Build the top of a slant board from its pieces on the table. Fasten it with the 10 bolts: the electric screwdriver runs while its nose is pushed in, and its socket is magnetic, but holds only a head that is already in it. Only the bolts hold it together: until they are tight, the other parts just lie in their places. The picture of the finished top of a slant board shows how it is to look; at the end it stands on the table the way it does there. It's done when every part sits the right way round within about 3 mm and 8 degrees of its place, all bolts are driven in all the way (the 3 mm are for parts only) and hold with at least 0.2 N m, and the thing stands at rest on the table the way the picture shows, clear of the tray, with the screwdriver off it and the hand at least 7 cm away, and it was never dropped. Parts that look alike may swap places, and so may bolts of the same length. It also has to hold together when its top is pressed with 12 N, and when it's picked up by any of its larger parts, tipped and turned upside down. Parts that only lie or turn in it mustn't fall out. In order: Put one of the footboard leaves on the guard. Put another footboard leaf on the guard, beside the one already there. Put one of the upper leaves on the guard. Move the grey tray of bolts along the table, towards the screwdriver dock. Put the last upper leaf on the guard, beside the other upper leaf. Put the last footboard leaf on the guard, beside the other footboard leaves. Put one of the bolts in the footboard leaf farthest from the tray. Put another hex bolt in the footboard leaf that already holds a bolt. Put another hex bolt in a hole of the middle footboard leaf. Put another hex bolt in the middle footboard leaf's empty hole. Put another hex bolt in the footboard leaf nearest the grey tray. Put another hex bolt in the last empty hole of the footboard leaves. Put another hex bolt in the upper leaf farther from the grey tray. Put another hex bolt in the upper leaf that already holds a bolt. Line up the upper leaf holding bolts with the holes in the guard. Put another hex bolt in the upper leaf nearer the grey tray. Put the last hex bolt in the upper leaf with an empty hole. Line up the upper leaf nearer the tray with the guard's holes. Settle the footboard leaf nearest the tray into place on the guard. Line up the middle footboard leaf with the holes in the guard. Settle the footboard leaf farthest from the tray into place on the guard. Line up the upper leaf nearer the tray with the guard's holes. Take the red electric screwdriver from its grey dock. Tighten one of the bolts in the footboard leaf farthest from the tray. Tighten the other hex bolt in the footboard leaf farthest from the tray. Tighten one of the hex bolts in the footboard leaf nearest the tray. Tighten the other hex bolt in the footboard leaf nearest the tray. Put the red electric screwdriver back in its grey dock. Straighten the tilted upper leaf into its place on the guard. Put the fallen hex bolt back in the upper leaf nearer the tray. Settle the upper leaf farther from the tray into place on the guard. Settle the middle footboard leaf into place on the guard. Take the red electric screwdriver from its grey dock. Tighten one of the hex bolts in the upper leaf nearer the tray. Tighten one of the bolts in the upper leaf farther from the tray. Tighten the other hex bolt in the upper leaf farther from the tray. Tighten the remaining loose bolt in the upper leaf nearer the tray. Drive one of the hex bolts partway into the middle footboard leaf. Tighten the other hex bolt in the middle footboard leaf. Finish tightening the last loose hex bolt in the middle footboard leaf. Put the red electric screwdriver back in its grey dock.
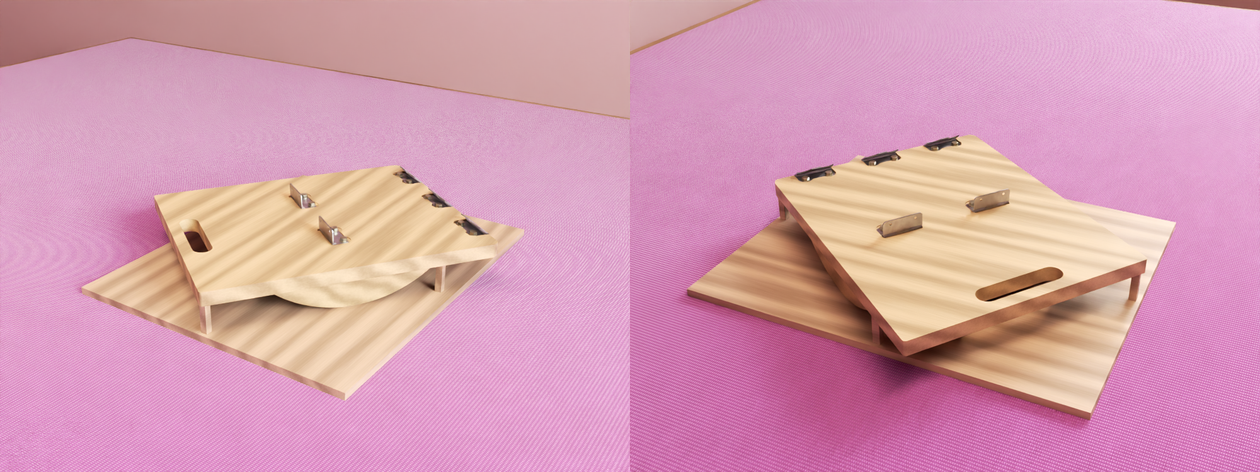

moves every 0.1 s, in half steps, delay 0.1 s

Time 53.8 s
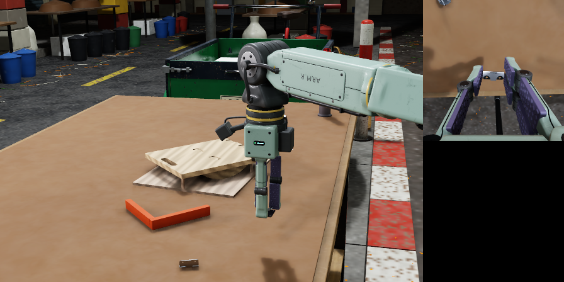C516 R519597490500600500536500593032e575542420

R497502592503544500500e420508541
R496502596501546499500
R496502596501546499500
R497504598501548499500
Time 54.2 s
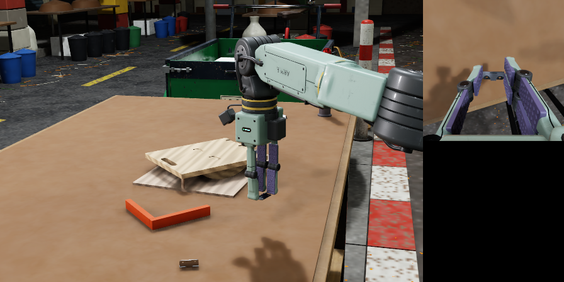C516 R518597510501600501564499576032e559542429

R497504595503546500500
R497502595503546500500
R499500591503546500500
R502498588501546499500
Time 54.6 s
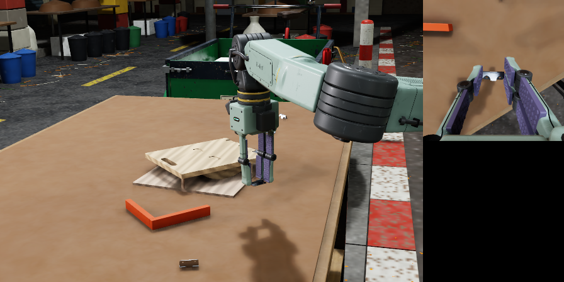C516 R517598530502600501586498550032e543543443

R503498583500546500500
R503500586500546500500
R503502589501546499500
R503502592501546499500
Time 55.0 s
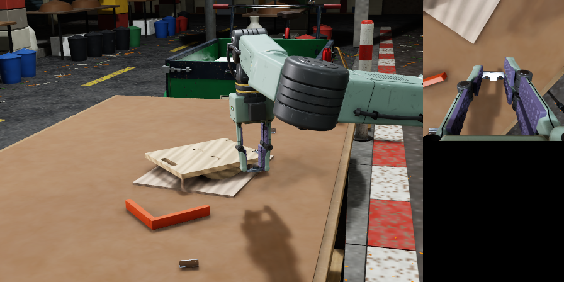C516 R518598549503600499598497518032e531543460

R504500593503546500500e464512589
R504498593503546500500
R502498593501546499500
R499500591500546500500
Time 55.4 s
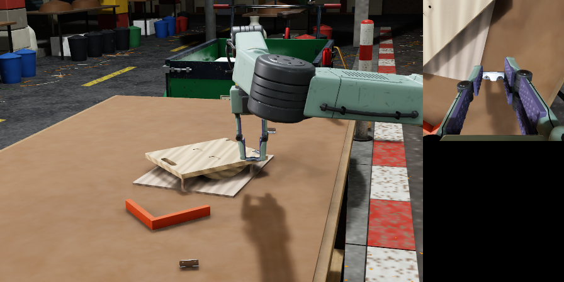C516 R519598569505600499599495484032e523545479

R500502589500546500500
R502502585501544501500
R499502588501546501500
R497502589500546500500
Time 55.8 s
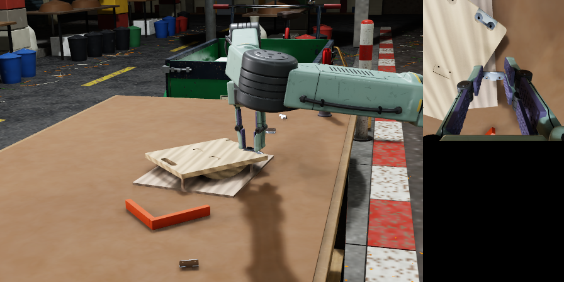C516 R519598587505600497588494452032e520545499

R500502589500546500500
R500502586500544500500
R500504578501542501500
R499510565503536500500
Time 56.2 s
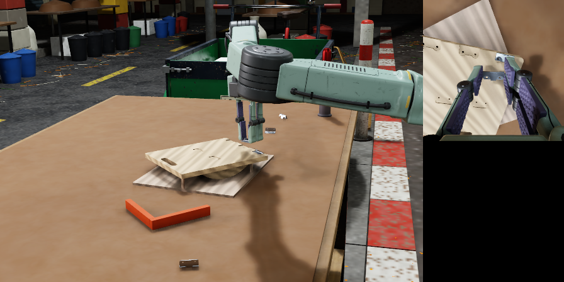C516 R519598606504600494567493426032e521546520

R499522540503524500500
R498526516500510500500
R497518503
hold
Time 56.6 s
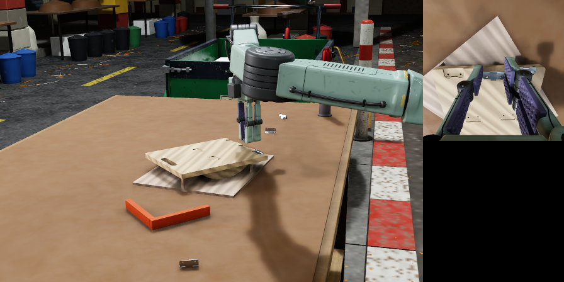C516 R519602615503600494552493415032e523548529

hold
hold
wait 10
R500502500501500501500
R500510500
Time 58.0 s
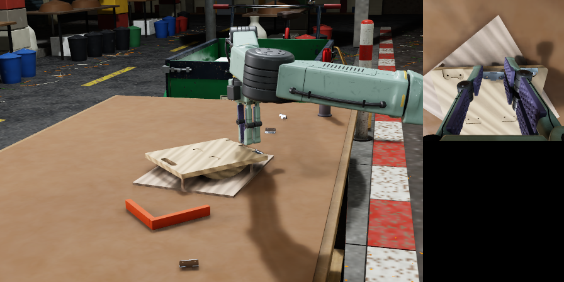C516 R519603616503600494552493415032e523548529

R500514500
R500512500
R500506500
R499504501
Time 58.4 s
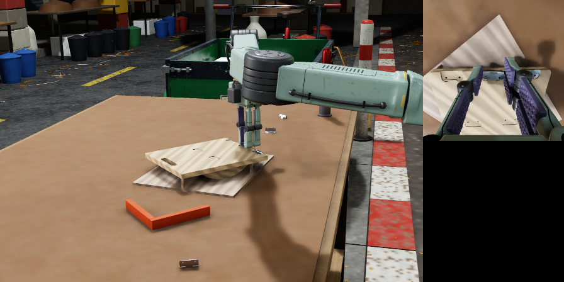C516 R519605616503600494552494415032e523549529

R497504503
R496504504
R494504503
hold
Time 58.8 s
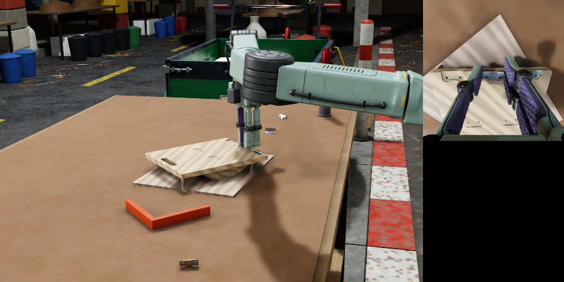C516 R518605616503600495552494415032e523549529

hold
R497504500501500501500
R497504500503500503500
hold
